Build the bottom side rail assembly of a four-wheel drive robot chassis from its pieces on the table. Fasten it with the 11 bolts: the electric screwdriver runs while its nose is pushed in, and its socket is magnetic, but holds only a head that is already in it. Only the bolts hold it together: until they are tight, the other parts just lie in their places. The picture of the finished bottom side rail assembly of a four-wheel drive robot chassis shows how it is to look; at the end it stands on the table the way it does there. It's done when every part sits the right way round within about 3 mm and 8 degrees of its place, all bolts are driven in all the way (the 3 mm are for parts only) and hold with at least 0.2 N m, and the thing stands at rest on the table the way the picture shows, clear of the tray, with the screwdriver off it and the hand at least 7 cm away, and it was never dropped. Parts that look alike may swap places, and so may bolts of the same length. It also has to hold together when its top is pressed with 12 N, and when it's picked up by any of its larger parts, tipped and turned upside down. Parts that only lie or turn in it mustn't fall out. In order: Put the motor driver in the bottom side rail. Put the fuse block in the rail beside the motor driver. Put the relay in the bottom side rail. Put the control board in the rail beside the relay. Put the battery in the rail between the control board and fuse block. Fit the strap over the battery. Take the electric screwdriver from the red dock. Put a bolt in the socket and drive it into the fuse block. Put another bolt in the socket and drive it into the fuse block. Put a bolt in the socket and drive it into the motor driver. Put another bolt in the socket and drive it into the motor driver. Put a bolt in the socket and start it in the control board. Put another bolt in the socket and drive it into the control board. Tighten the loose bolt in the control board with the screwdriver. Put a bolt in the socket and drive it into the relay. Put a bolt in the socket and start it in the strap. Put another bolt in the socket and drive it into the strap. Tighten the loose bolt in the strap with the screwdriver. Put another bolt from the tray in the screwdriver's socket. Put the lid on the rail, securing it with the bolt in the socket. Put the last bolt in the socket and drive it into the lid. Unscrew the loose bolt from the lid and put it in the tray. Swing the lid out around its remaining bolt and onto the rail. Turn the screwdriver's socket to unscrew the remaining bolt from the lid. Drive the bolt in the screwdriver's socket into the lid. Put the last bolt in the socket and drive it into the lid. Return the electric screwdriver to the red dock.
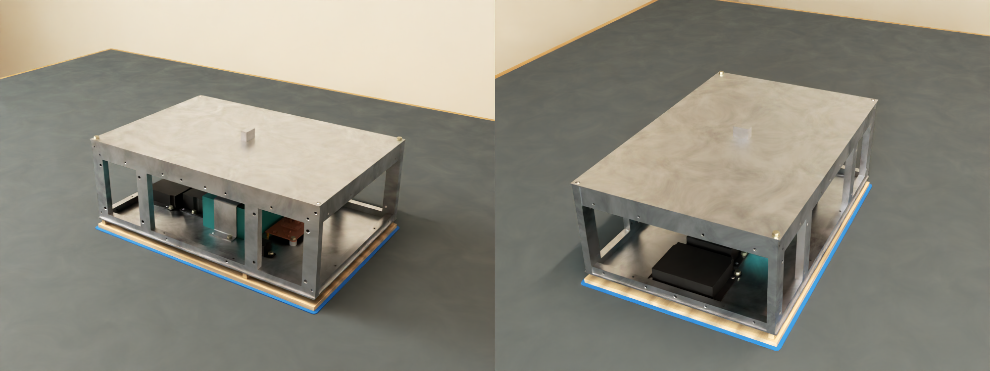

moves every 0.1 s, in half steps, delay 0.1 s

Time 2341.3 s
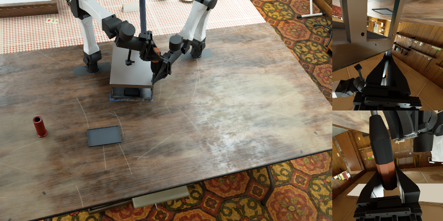C551 R515752527597524507493499600035 L512794528446508417584501445011

R504484488495532493500
R504482488495536493500
R505480487495538493500
R505478487495536493500
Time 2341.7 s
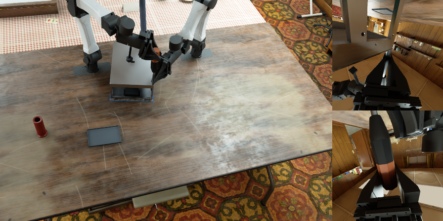C551 R515752526596524489511499599035 L512794528446508417584501445011

R505476487493536492500
R505476487493538492500
R505476487494538490500
R506474487494536490500
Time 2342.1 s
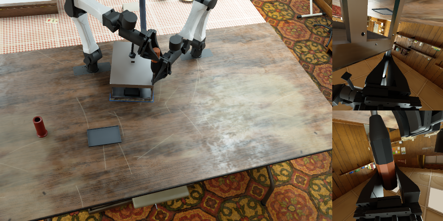C551 R515752524590525463538499592035 L512794528446508416584501446011

R506474487494534490500
R507474490494526490500
R508474493494514490500
hold
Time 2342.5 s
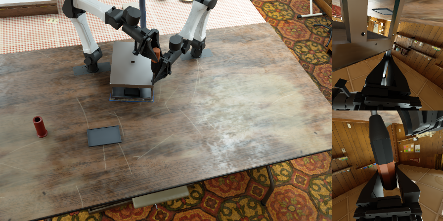C551 R514752524580525446556499583035 L512794528446508416584501446011

hold
hold
hold
hold
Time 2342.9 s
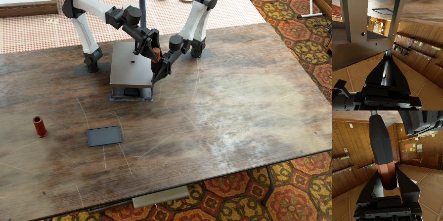C551 R514752524580525445557499582035 L512794528446508416584501446011

hold
hold
hold
R512474499492486489500
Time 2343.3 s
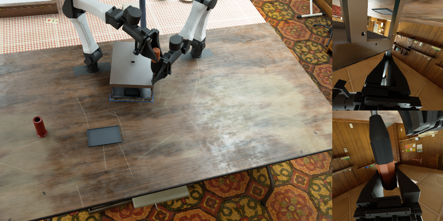C551 R514752524580525445557499582035 L512794528446508416584501446011

R514474503491466491500
R517476511493438492500
R514480516492418494500
R509482518492414494500
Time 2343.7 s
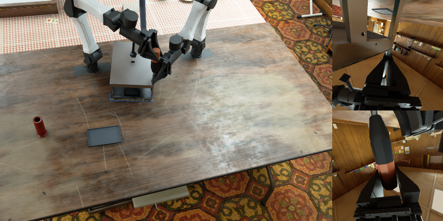C551 R515752525591525467534499594035 L512794528446508416584501446011

R504484515492424494500
R500484509494448495500
R501486503494474495500
hold
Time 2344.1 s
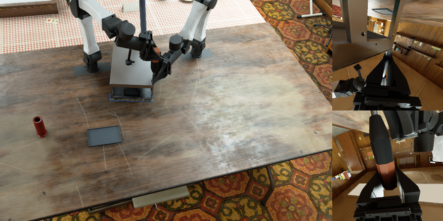C551 R515752527597524508492499600035 L512794528446508416584501446011

hold
hold
hold
hold
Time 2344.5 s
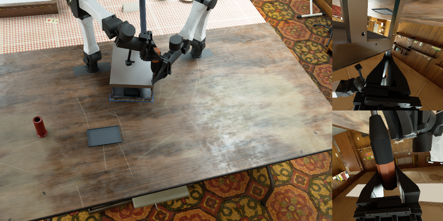C551 R515752527597524509491499600035 L512794528446508416584501445011

hold
hold
hold
hold
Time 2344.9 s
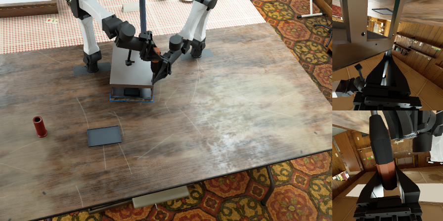C551 R515752527597524509491499600035 L512794528446508417584501445011

hold
R504486497494502495500
R503486495494508495500
R502486492494512495500
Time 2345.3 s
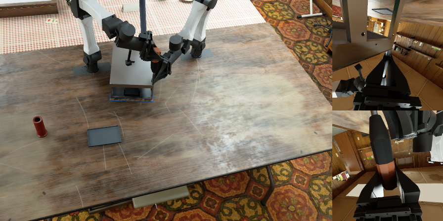C551 R515752527597524508492499600035 L512794528446508417584501445011

R502486492494512495500
R504486493494512495500
R504484493494514495500
R505484491494514495500
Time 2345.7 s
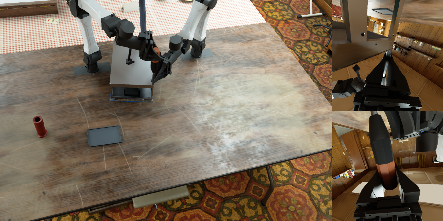C551 R515752526597524500500499600035 L512794528446508417584501445011

R504484493494512495500
R503492495497510496500
R500498496498506499500
R499500497
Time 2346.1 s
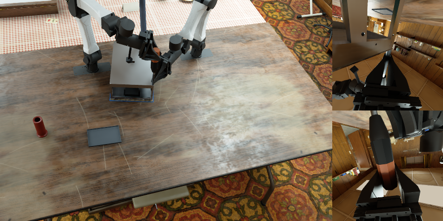C551 R515752526597524493508499600035 L512794528446508417584501445011

R500498500500502500500
hold
hold
hold
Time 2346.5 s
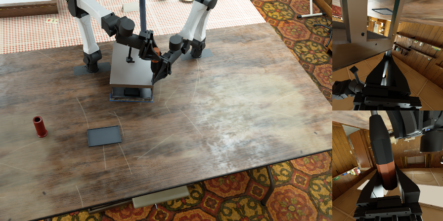C551 R515752526597524492508499600035 L512794528445508417584501445011

hold
hold
hold
hold
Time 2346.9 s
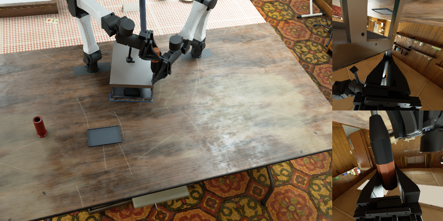C551 R515752526597524492508499600035 L512794528445508417584501445011

hold
hold
hold
hold
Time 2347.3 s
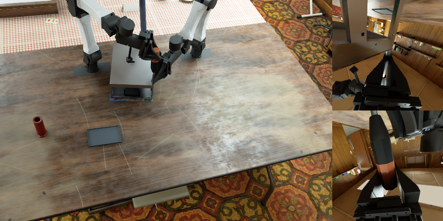C551 R515752526597524492508499600035 L512794528445508417584501445011

hold
hold
hold
hold
